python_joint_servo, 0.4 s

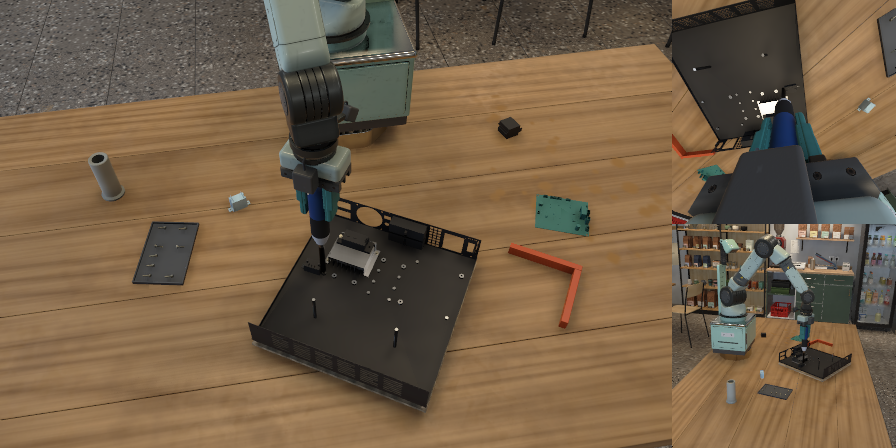R joints 30 34 24 114 -22 36 41, 430 -112 198, 0 1 -100, -53 -85 0, 32. Camera 1050 -164 892, -64 8 -76, 15 99 -2
arm.servo_j([0.524, 0.599, 0.422, 1.992, -0.392, 0.624, 0.714])
arm.gripper.move(0.032)

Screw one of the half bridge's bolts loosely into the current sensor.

arm.servo_j([0.514, 0.605, 0.419, 1.984, -0.394, 0.635, 0.720])
arm.gripper.move(0.022)
